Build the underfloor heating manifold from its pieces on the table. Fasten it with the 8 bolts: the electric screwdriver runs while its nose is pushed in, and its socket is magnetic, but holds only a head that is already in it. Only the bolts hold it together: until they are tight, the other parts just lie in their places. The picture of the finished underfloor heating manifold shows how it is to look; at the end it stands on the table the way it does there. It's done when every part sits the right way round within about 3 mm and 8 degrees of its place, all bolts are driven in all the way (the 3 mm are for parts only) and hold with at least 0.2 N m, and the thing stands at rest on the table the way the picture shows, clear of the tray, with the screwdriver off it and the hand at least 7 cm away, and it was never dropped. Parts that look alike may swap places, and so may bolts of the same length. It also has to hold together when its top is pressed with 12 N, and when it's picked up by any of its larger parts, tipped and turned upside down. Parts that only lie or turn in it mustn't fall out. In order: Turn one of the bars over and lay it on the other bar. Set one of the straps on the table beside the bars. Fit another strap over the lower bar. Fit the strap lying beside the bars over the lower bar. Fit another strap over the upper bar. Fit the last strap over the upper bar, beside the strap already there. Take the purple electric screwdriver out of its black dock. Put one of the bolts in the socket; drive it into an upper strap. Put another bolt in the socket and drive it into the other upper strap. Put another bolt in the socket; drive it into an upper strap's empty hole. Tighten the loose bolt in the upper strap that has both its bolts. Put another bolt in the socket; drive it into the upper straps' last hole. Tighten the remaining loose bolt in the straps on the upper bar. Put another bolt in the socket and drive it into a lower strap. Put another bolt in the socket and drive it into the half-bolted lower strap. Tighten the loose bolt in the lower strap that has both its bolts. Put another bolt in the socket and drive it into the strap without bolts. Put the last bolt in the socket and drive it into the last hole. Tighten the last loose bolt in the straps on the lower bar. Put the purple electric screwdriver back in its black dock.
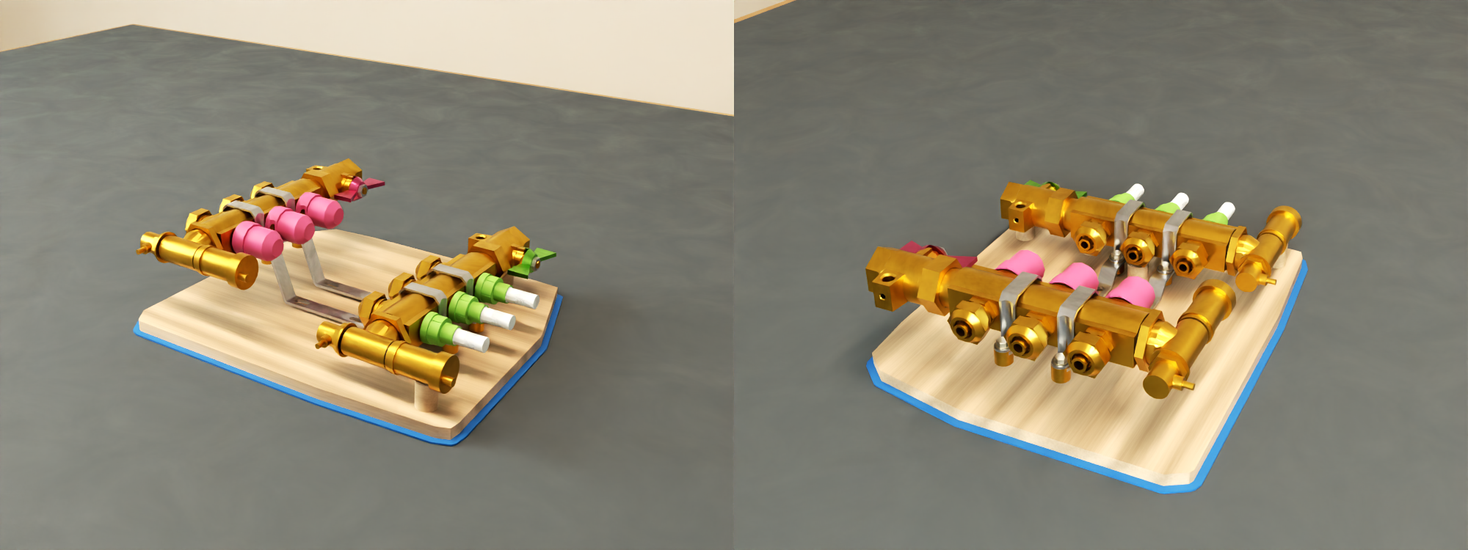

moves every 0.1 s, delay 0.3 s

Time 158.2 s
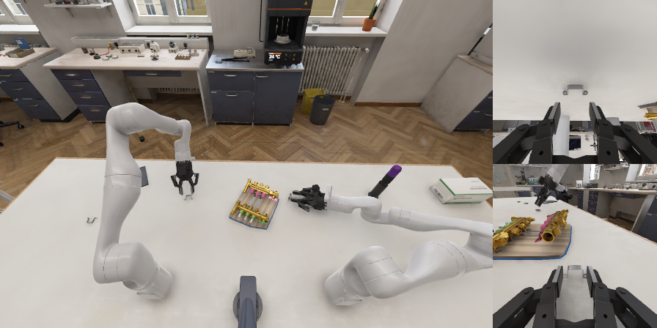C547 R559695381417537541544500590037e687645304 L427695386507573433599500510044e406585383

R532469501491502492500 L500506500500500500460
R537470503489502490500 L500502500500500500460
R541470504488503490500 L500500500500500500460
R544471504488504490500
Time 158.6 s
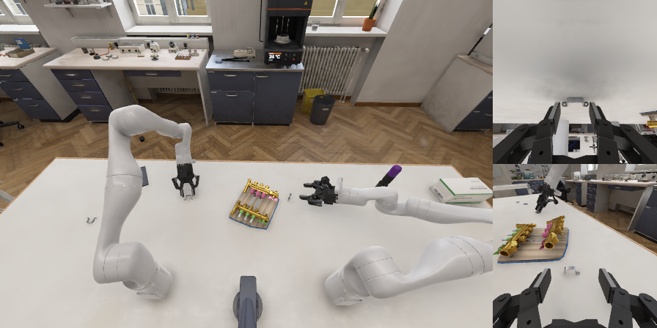C547 R569683380420545539546505589071e687623300 L427700386508574433599499511044e406588385

R544473502487504489500 L500500500500500500490
R545474502487505489500 L500500500500500500490
R546474504488505489500 L500500500500500500490
R546475504488505488500
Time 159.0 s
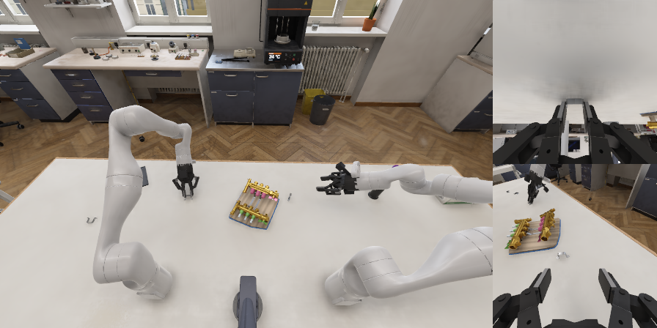C547 R586670382430564533552513584071e678587295 L427700386508574433599499511025e406588385

R546475503488505487500
R546475503488506487500
R547476503489507487500
R547477504489507487500
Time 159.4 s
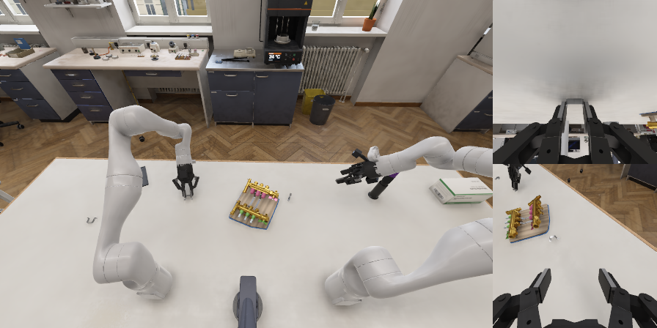C547 R605659383445580526561518577071e661562292 L427700386508574433599499511025e406588385

R549478504489507487500
R549480504489507486500
R550482504489507486500
R550485504490508485500
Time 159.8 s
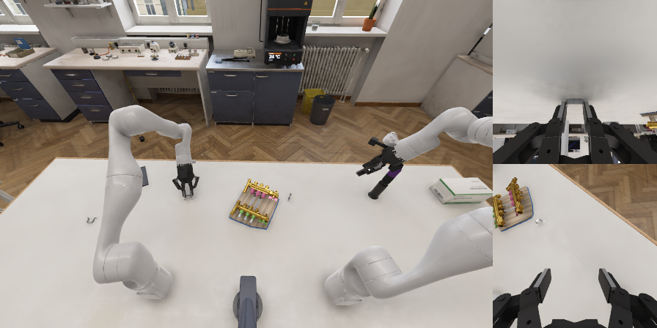C547 R625649384463591517572517567071e646549296 L427700386508574433599499511025e406588385

R551487504490508485500
R547492504491507486500
R542498502492507487500
R530503502494505490500
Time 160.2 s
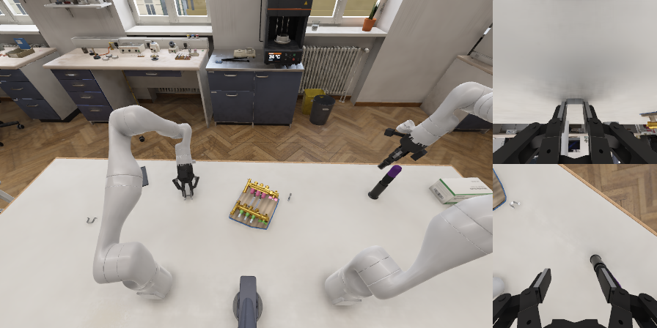C547 R645642386484598506582511556071e640546304 L427700386508574433599499511025e406588385

R519505502497503493500
R510505502
R505503500499500498500
hold
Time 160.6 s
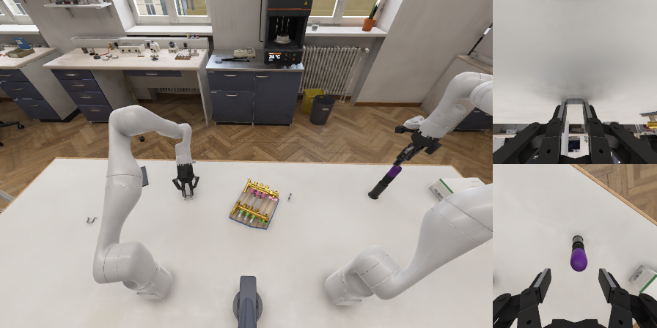C547 R660640387499600497588503548071e638547312 L427700386508574433599499511025e406588385

R500501501
hold
hold
hold
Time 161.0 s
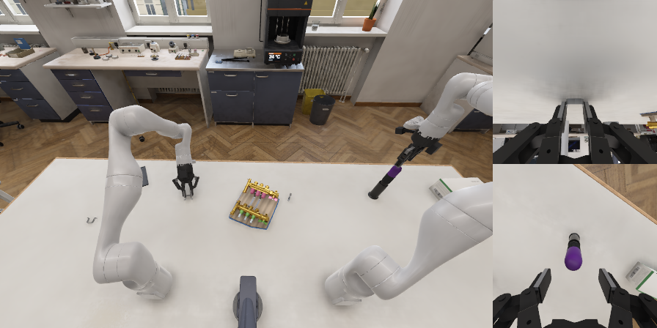C547 R662641387501600496588501547071e638548314 L427700386508574433599499511025e406588385

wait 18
L500499500
L500496501
L502493500501502498500
L505490500502505494500
L509490498504509487500e486490493
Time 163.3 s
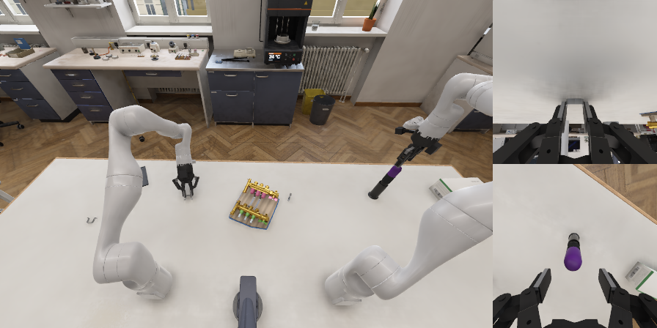C547 R662642387501600496588501547071e638548314 L427700386508574433599499511025e406588385

L514490496506513481500
L517492495508516477500
L519495495510517475500
L518497495510518474500
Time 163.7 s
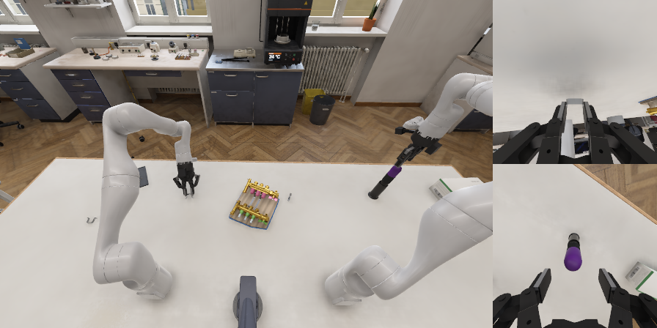C547 R662642387501600496588501547071e638548314 L429696386511575435599486501025e403585383

L518497495512519473500
L519498494513519474500
L519500494514519475500
L521501494514519475500
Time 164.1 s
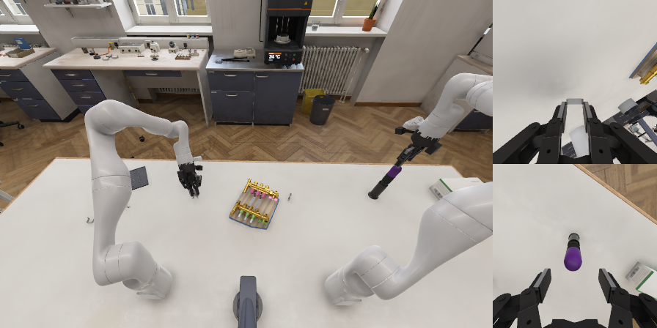C547 R662642387501600496588501547071e638548314 L437694384523578441583453471025e394581379

L520501494515519475500e467511491
L518500494516519476500
L518500494518519476500
L520501494519520476500
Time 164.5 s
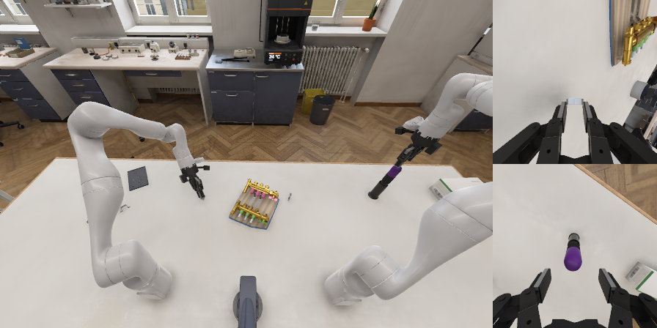C547 R662642387501600496588501547071e638548314 L446694381536578449549437439025e383582375

L520501494520520477500
L520501493520519477500
L519502493521519478500
L519504493522518479500
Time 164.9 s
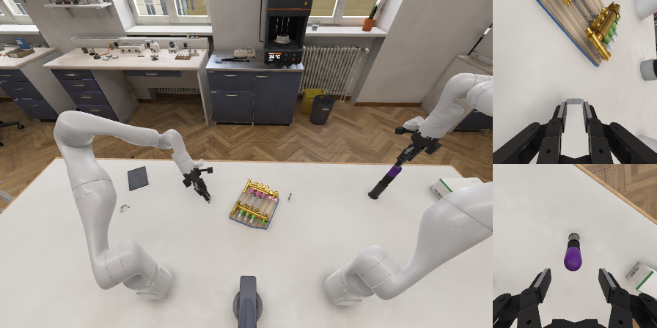C547 R662642387501600496588501547071e638548314 L454695379549575457505448415025e369587371

L518506494521516482500
L515509495517513485500
L510509497512509490500
L505509498507505494500
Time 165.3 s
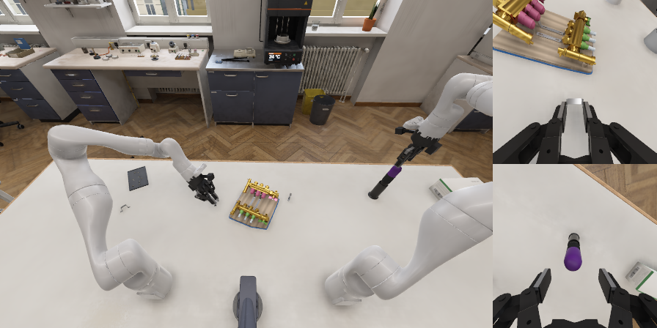C547 R662642387501600496588501547071e638548314 L463696376561570464467481407025e358599369

L502506499
L501504499500500499515
L500502501500500500511
hold
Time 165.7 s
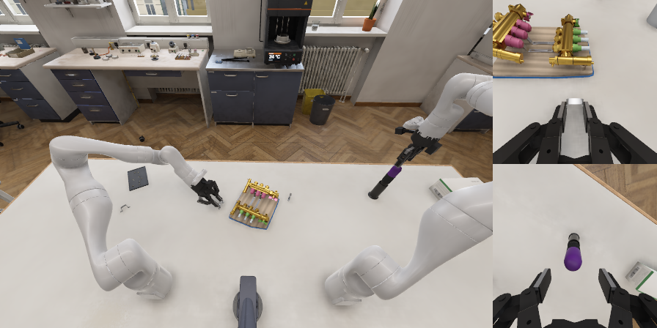C547 R662642387501600496588501547071e638548314 L467700375567567467455501411025e352609368

hold
hold
L501499500
L502498499501500501500
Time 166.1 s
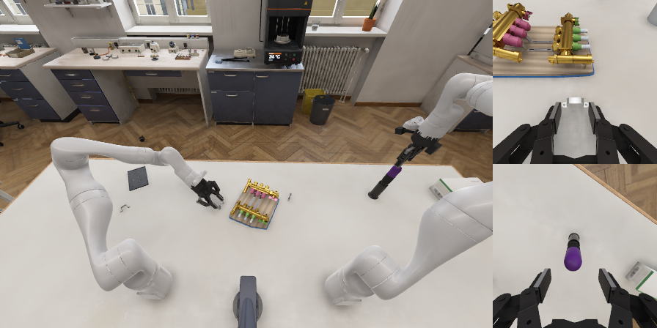C547 R662642387501600496588501547071e638548314 L467701375567567467455501411036e352611368

L503496498
L503495498501500502500
L503495499
L505495498501500502500
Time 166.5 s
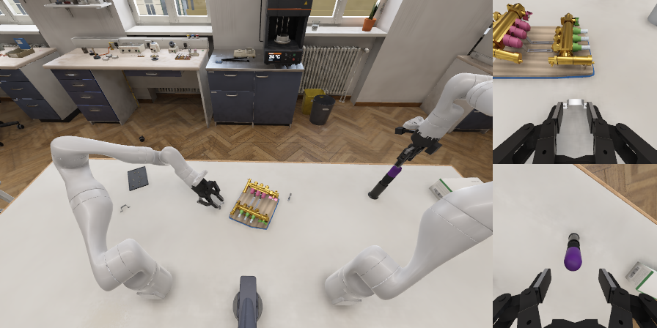C547 R662642387501600496588501547071e638548314 L467700374566568468455501411036e352610368

L503496498
L503497499501500501487
hold
hold
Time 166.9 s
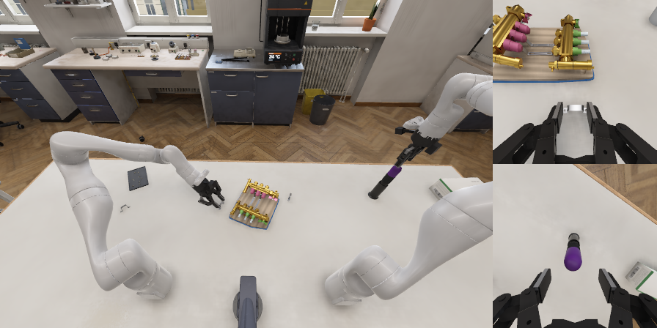C547 R662642387501600496588501547071e638548314 L469698374564570469455501411036e355605369

hold
hold
L500500500500500500496
hold
hold
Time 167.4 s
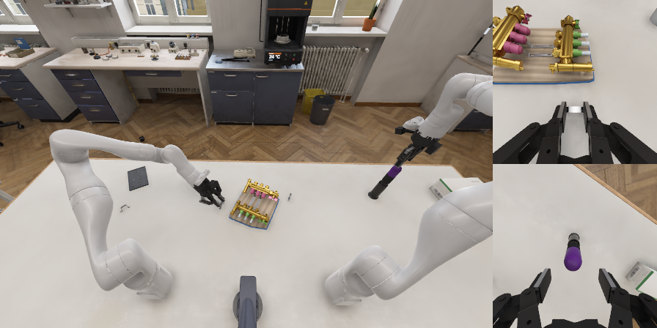C547 R662642387501600496588501547071e638548314 L469697374564570469455502411026e356603369

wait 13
L500500500500500500514
L500500500500500500507
hold
hold
hold
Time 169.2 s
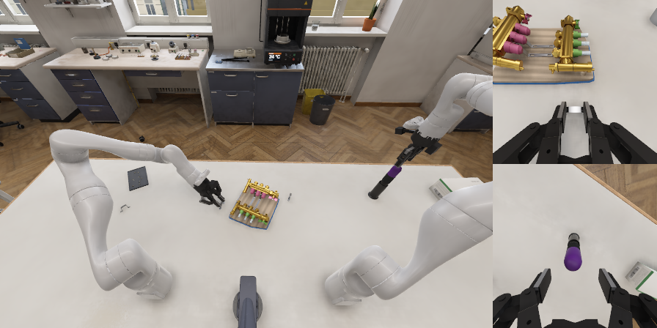C547 R662642387501600496588501547071e638548314 L469697374564570469455502411033e356603369

hold
hold
hold
hold
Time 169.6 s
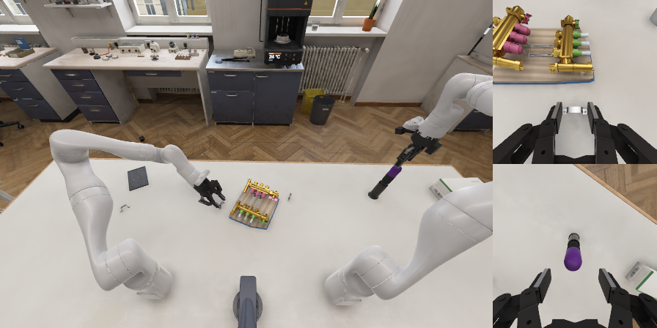C547 R662642387501600496588501547071e638548314 L469697374564570469455502411032e356603369

hold
L500499499
L501499499
hold
L501500500
L501500500500501500491
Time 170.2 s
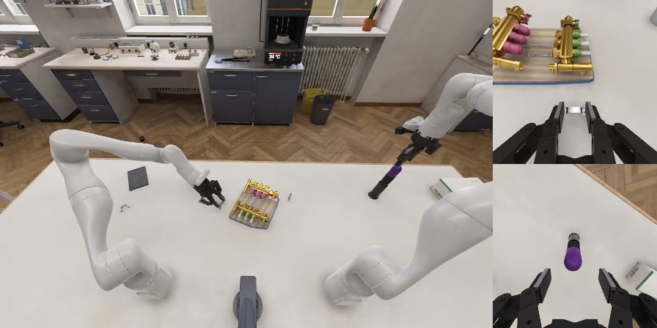C547 R662642387501600496588501547071e638548314 L470697373564570469455502411033e356603369

hold
L501500500
hold
L500500500500500500497
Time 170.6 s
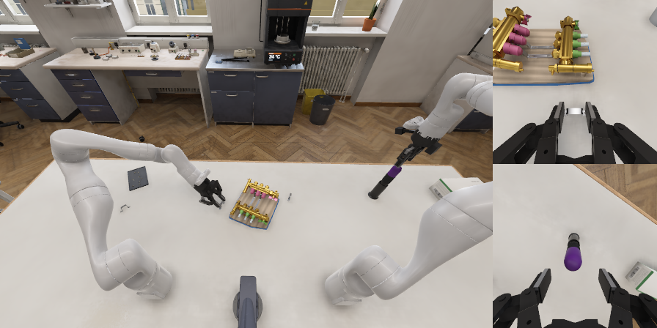C547 R662642387501600496588501547071e638548314 L470697373564570469455502411033e356603369

hold
L500500500500500500497
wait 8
L500498500
L500496500
L502489499
L505481497
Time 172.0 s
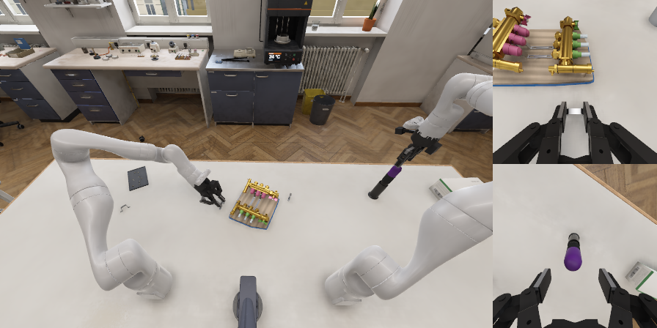C547 R662642387501600496588501547071e638548314 L470697373564570469454502411025e356603369

L514474495
L523472492
L534474488
L540480485
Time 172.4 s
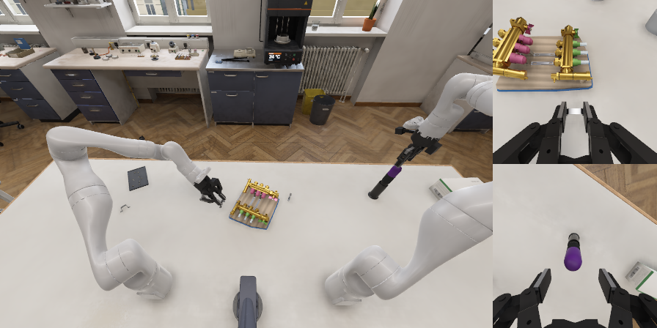C547 R662642387501600496588501547071e638548314 L472691373564570469455502411025e357600368

L546487482
L547495483
L543503484
L536509487500500499500
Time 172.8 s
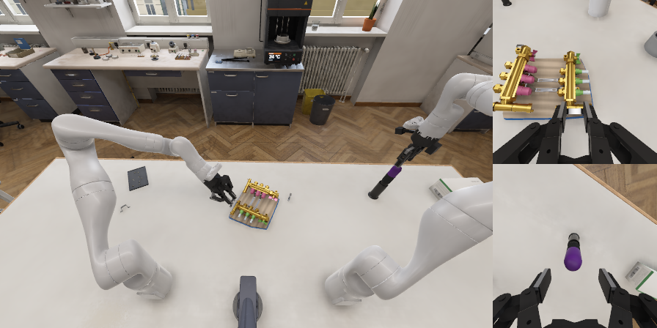C547 R662642387501600496588501547071e638548314 L487681367564570468454501411025e367590371

L525510491
L515509495
L507506498
L502503500500500500500
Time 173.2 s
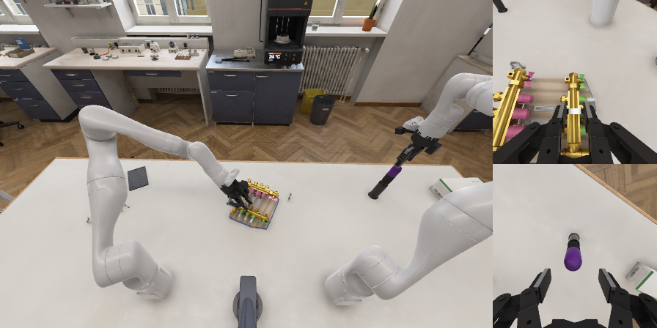C547 R662642387501600496588501547071e638548314 L504683361564570468454501411025e384587378

hold
hold
hold
hold
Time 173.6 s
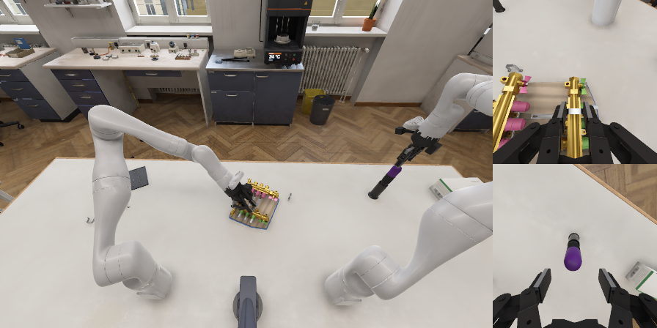C547 R662642387501600496588501547071e638548314 L507685360564570468454501411025e388588381

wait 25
L500501500
hold
L500503500
L501505501
L501507500
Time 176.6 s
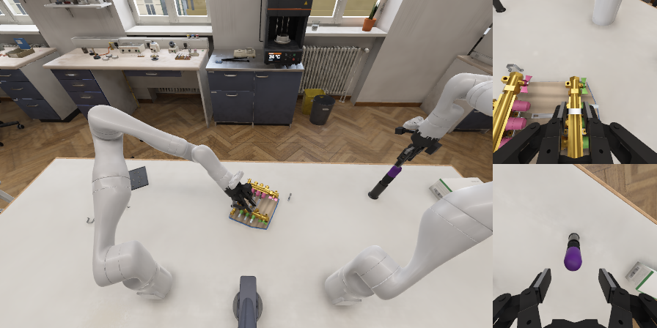C547 R662642387501600496588501547071e638548314 L507685360564570468454501411025e388588381

L501508500
L500508500
L500508500
L500509500
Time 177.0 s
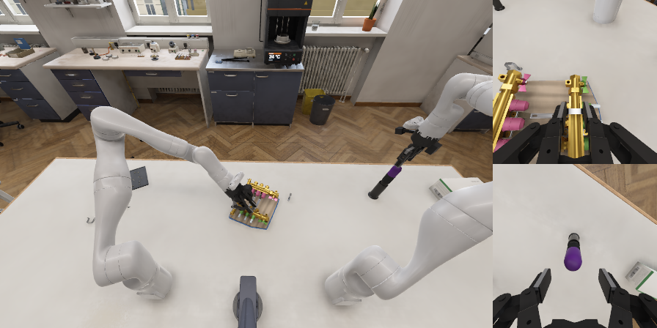C547 R662642387501600496588501547071e638548314 L507687360564570468454501411025e389590381

L500508500
L500506500
L499504500
L499503500500499500500
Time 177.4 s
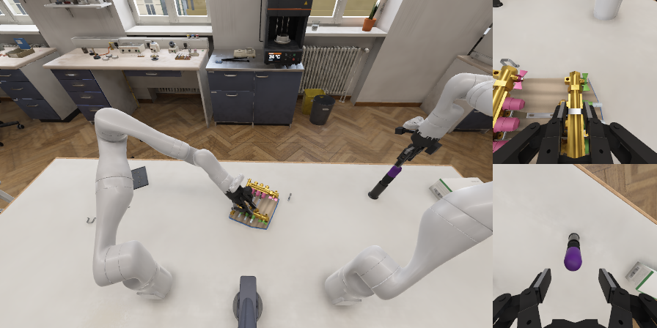C547 R662642387501600496588501547071e638548314 L507691360564570468454501411026e389592383

hold
L499501500500500500500
hold
hold
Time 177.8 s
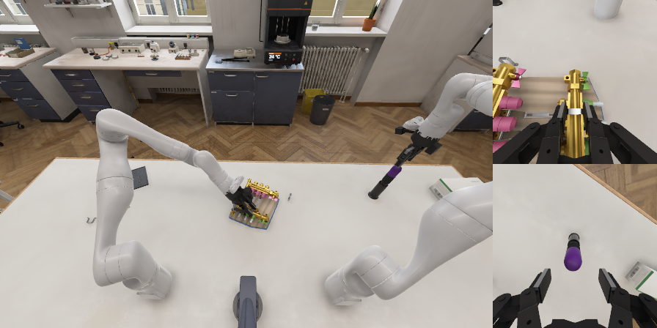C547 R662642387501600496588501547071e638548314 L507692360564570468455501411026e389593383

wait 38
L500500500500500500514
hold
hold
hold
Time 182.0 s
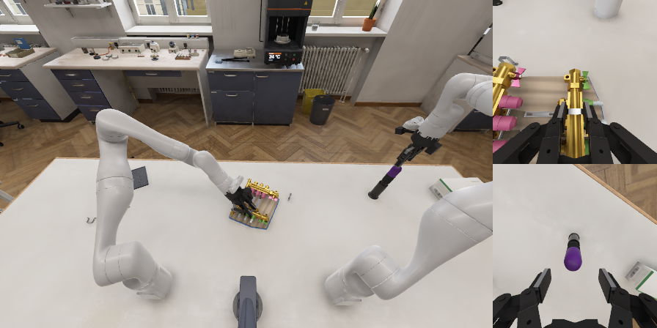C547 R662642387501600496588501547071e638548314 L507692360564570468454502411026e389594383

hold
L500498500
L501496500
L503490502
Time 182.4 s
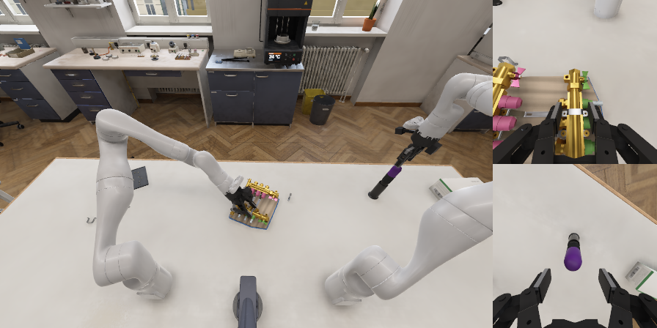C547 R662642387501600496588501547071e638548314 L507692360564570468454502411040e389594383

L507484504
L515482508
L525484511
L534489517500499500500
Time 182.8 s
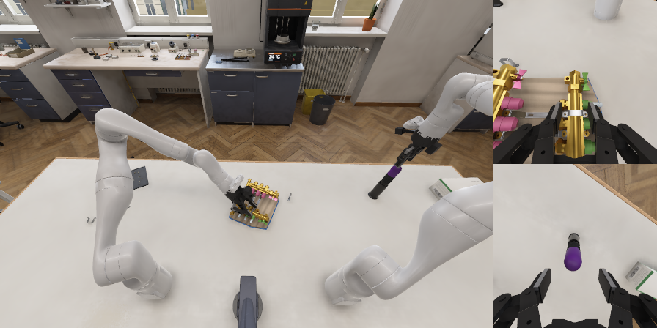C547 R662642387501600496588501547071e638548314 L507690360564570468454501411040e389592383

L542494522
L546500524499499500500
L547504524
L547506524500499500500
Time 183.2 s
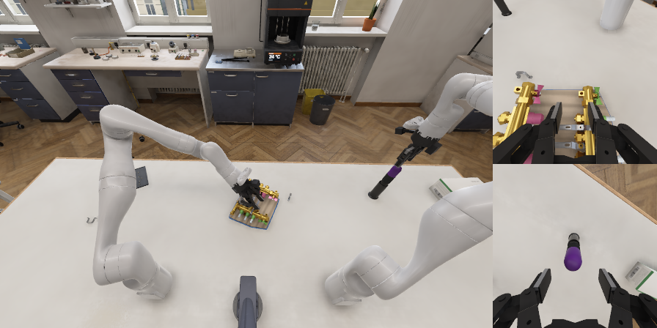C547 R662642387501600496588501547071e638548314 L517684365564570469455502411040e397590384

L547507523
L544509521501498500500
L539511519
L529511515
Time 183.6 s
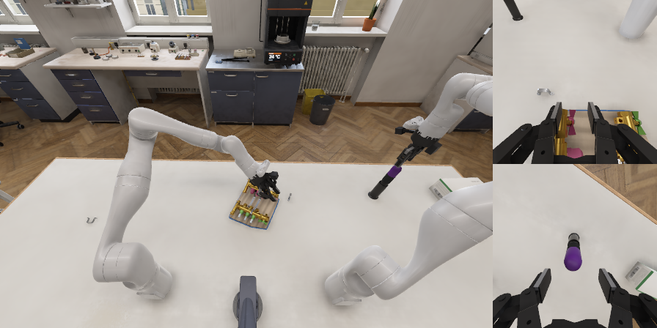C547 R662642387501600496588501547071e638548314 L537685375565570469456500410040e415596389

L517509511
L508506506
L503502502
hold
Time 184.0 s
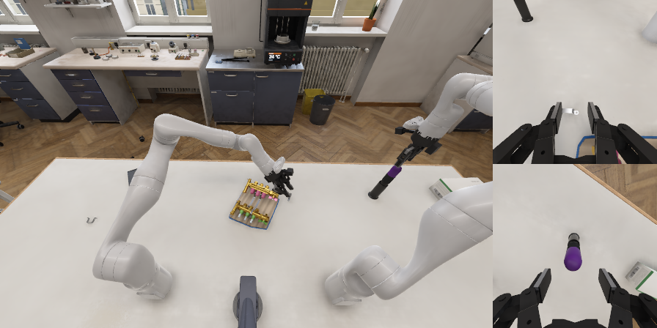C547 R662642387501600496588501547071e638548314 L554689383565570470457501410040e431603391

hold
hold
hold
L500500500
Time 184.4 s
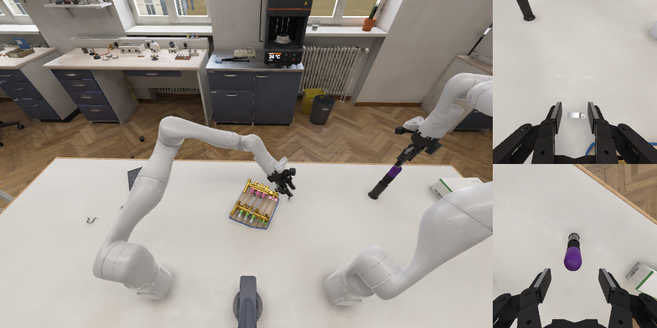C547 R662642387501600496588501547071e638548314 L556690384565570470457501410040e433605391

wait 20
L500502500
L500504501
L499508501500501500500
L499511500500502500500
L499512500500502500500
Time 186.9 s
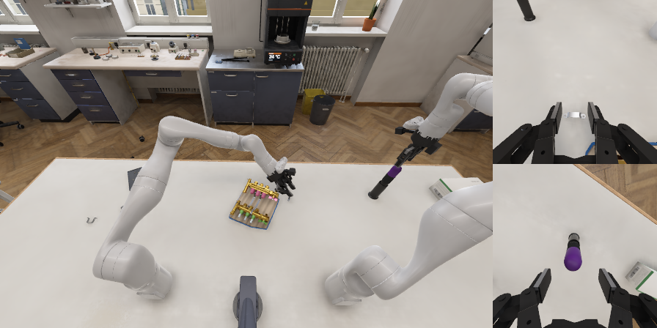C547 R662642387501600496588501547071e638548314 L556690384565570470457501410040e433605391

L500511500
L500508501
L500505501
hold
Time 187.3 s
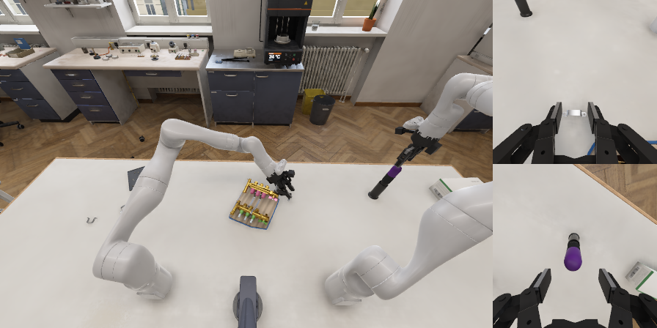C547 R662642387501600496588501547071e638548314 L556695385564570469455501411040e434609392

L500501500
L500500500500500500484
hold
hold
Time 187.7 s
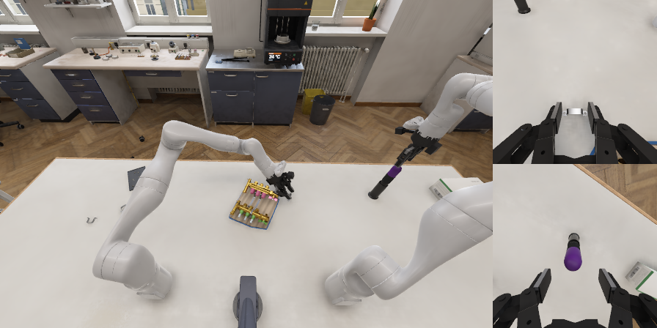C547 R662642387501600496588501547071e638548314 L556697385564570469455501411040e434610392

hold
L500500499500500500496
hold
L500500500
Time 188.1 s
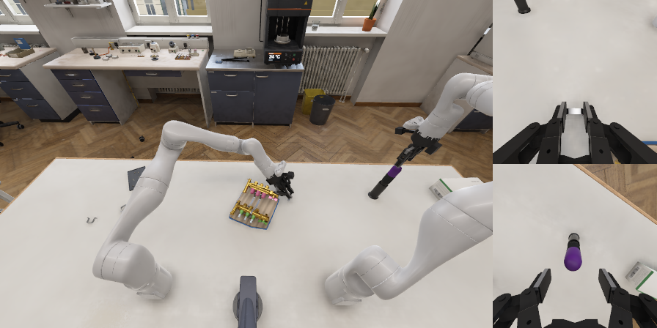C547 R662642387501600496588501547071e638548314 L556697385564570469455501411026e434610392

hold
hold
hold
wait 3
L500499500
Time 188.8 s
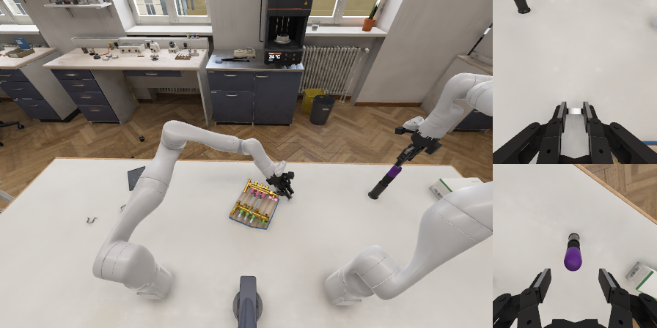C547 R662642387501600496588501547071e638548314 L556697385564570469455501411025e434610392

L500496500
L497489499
L494482498
L486476496
L478474491500501500500
L468476488e466478495
